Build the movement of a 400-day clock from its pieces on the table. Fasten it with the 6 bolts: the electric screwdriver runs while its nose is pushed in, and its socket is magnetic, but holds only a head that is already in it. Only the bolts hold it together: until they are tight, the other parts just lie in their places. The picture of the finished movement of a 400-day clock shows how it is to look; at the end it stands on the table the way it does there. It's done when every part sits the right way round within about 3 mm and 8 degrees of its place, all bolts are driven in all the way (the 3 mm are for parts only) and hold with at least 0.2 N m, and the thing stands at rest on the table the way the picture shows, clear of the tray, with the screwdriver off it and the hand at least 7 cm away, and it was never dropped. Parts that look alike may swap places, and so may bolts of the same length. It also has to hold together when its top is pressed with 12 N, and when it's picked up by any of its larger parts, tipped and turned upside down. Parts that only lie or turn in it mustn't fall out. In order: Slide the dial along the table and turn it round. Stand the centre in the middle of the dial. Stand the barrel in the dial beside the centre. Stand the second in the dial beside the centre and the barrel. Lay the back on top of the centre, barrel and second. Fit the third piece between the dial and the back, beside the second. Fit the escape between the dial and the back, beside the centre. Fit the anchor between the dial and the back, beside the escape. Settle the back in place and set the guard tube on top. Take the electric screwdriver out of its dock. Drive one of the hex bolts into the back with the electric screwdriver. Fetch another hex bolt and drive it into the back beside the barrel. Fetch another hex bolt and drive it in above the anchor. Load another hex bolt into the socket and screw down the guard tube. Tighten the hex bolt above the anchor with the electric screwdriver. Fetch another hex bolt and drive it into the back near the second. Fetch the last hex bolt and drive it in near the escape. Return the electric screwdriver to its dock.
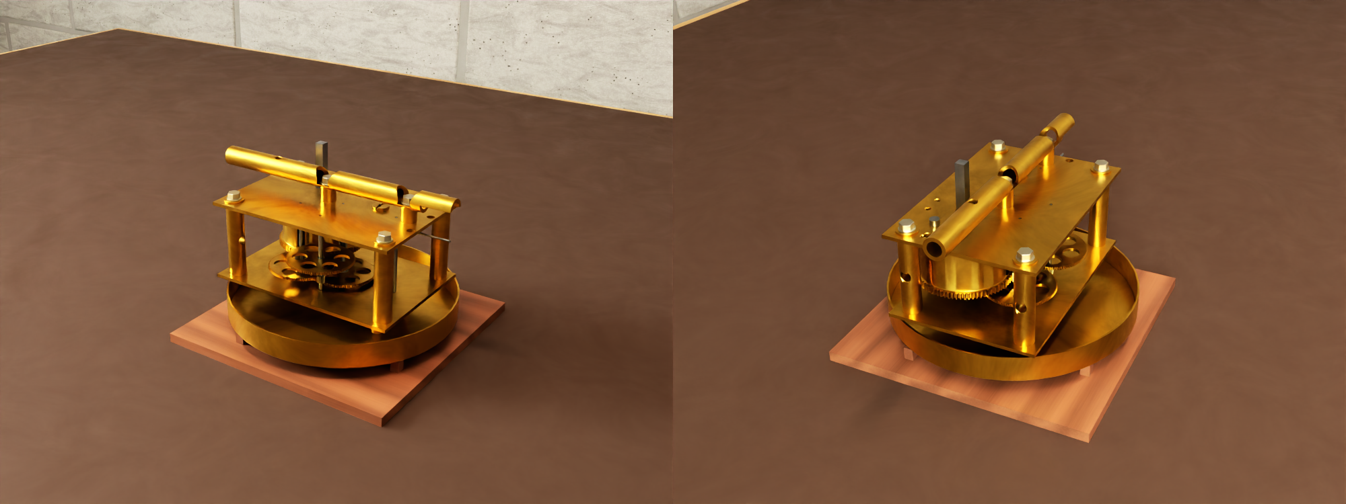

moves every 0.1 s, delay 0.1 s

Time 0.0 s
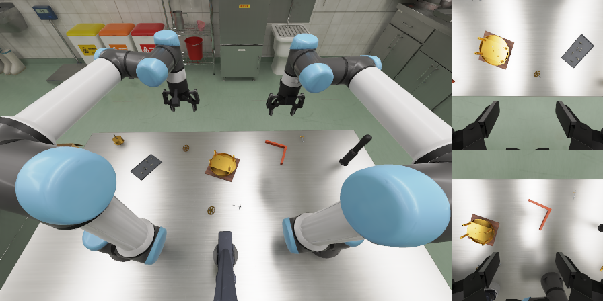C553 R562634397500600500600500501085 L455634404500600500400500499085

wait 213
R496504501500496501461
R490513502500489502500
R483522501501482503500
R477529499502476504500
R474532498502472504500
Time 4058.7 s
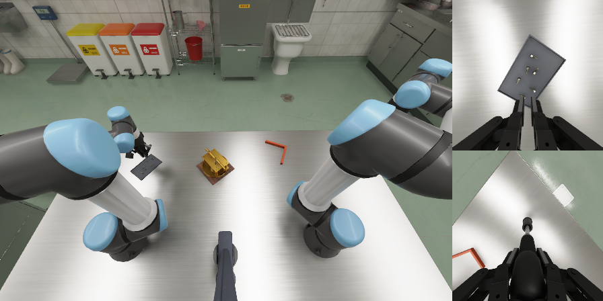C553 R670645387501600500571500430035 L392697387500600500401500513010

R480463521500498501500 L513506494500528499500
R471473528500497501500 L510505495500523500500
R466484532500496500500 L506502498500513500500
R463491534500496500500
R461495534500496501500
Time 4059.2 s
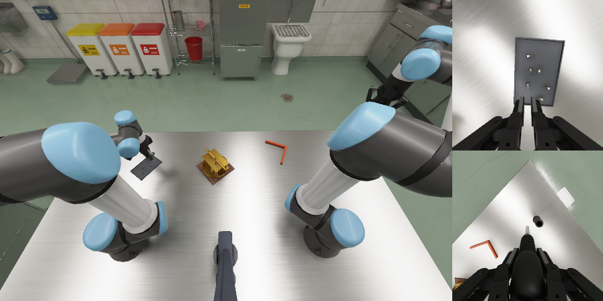C553 R658628399501600500575499433035 L398699385500600500416500554010

R459496533501496501500
R457496530501496501500
R457496527501497500500
R457496525501497500500
R456496523501496500500
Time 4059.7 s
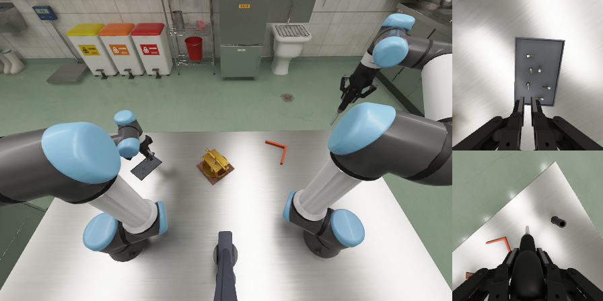C553 R636626415501600500579499439035 L398699385500600500416500554010

R454496521500496501500
R453497519500497501500
R452498518500497501500
R451498516501497500500
R450499513501497500500
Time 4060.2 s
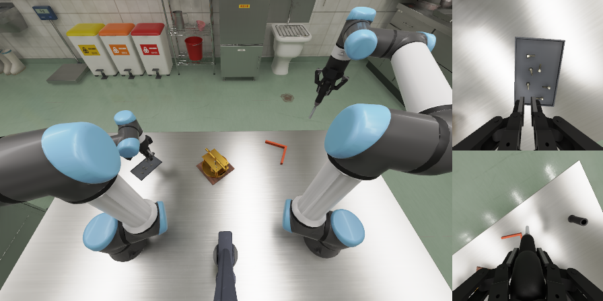C553 R611624427501600500583499444035 L398699385500600500416500554010

R449499511500497501500
R449500509500496501500
R449499507500496501500
R450498504501497501500
R451498502500497501500
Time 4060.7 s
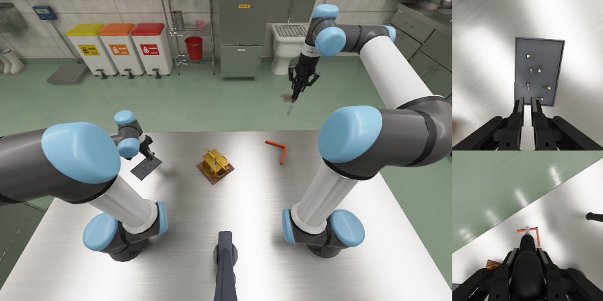C553 R583624433501600500586500449035 L398699385500600500416500554010

R451498500500497501500
R450499499500497500500
R449499496501497500500
R449500494500497501500
R449499493500497501500
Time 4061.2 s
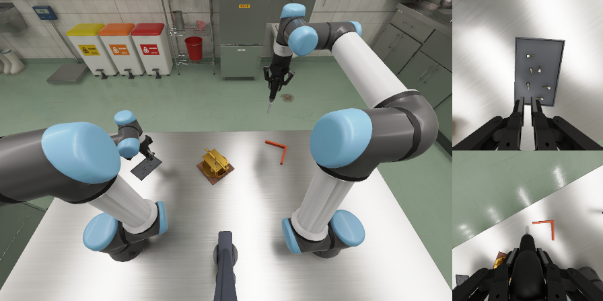C553 R556624432501600501589500454035 L398699385500600500416500554010

R450500493500497500500
R451500491500497500500
R451500489500497501500
R453500487500497501500
R453500485500497501500
